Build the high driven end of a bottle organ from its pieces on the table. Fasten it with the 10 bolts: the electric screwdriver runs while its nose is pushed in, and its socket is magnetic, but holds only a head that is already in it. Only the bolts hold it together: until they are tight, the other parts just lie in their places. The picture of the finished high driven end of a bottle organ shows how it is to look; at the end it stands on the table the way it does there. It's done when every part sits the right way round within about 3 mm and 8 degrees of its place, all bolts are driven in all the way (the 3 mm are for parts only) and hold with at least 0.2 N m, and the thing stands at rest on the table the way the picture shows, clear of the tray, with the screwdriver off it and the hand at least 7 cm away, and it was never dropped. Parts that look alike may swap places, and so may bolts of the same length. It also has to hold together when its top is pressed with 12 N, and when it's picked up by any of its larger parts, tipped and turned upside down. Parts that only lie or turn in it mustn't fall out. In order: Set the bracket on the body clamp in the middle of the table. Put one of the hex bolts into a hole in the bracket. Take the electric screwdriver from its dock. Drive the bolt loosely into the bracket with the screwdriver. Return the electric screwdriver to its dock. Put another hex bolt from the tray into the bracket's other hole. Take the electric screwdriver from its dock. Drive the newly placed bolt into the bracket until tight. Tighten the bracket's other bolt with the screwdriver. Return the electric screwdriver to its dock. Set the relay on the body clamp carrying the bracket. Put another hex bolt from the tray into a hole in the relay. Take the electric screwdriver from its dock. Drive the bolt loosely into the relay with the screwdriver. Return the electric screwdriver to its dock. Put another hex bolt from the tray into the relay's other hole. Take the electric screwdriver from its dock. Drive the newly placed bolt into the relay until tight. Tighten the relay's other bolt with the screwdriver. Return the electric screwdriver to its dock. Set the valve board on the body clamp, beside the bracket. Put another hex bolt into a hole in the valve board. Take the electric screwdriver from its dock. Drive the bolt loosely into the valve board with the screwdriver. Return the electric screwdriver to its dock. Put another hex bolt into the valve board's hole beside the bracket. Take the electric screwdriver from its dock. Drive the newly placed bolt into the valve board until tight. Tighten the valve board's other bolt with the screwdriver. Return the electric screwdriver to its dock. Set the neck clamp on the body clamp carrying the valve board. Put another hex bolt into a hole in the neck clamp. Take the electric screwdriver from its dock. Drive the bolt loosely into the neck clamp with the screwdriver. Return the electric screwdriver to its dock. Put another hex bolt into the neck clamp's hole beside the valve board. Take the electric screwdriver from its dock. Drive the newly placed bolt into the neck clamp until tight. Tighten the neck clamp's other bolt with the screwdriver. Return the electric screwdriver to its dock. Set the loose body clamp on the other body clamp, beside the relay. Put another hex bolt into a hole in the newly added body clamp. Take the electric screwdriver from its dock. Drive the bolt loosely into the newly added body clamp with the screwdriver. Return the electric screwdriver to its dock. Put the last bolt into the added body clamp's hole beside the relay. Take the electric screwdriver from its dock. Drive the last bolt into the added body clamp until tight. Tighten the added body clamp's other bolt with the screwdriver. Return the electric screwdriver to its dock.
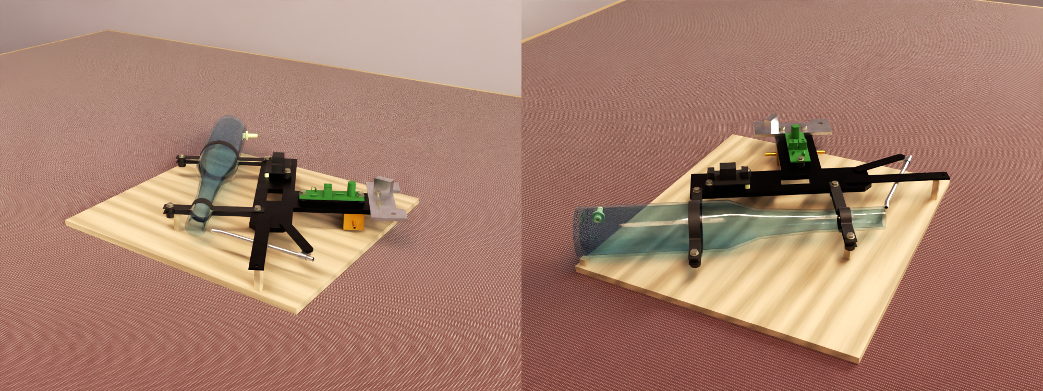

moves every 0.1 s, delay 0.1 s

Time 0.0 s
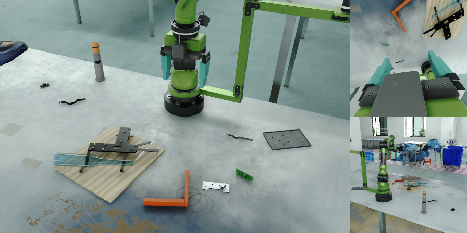C537 R510613438500600500408500540094e511569514

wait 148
R502504499500498500495
R505512497500494500500
R510523494500488500485
R515535491500483500500
R518542488500479500474
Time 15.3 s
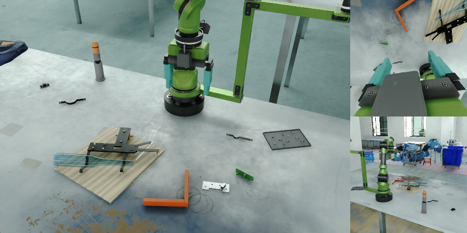C537 R513620436500600500404500528094e511569514

R519545488500476500500
R519545488500476500472
R520546488500476500500
R519546488499476500490
R518546490499476500500
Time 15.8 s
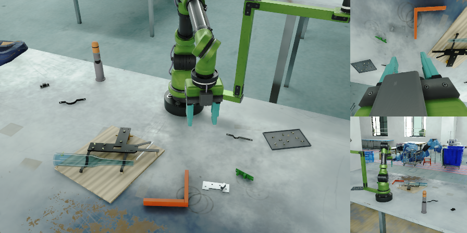C537 R523645430500600501401500484052e512572506

R519546491500476500491
R520546490500476500500
R521546489500476499496
R520545488500477499500
R519541489499479500500
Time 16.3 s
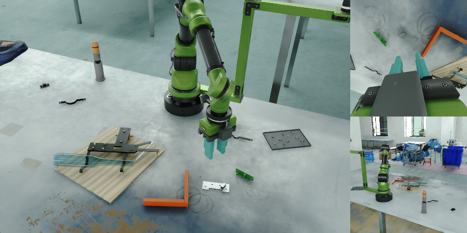C537 R534670425500600501418501443035e514578493

R516534492499482500500
R513527494499485500500
R508519495500490500500
R505512496500494500500
R502505497
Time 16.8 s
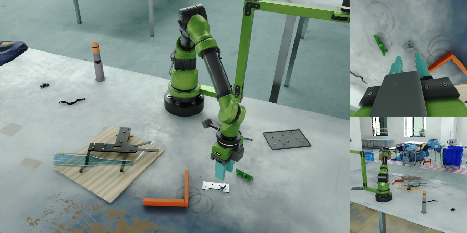C537 R541685421500600501436500423035e516586482

hold
hold
hold
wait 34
R500500500500499500496
R499505500
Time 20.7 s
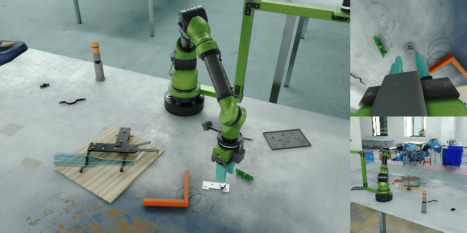C537 R541686420500600501437500422035e516587481

R498513500500500500494
R497517499500501500504
R498516499
R498514499
R499513500
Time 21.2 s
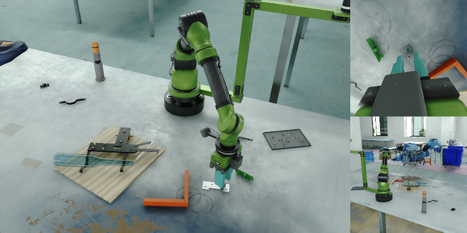C537 R540692420500600501437500422029e516590479

R499509500
hold
R500500500
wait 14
R500501501
R500501501500500499483
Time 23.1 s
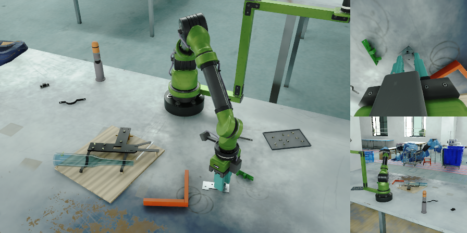C537 R540695420500600501437500422029e516591477

hold
hold
R500500500
hold
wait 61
R500496500
